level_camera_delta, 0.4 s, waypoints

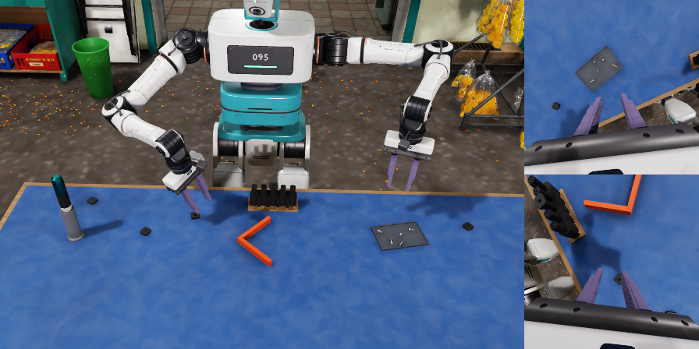R -177 1023 1101, 25 96 12, -60 25 -76, 45. L 415 939 1100, 0 100 -1, -94 0 34, 44. Base. Camera 1082, 1 64 77, 100 -1 0

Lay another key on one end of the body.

R482526501477418515500 L596518485500460500500 B500500500
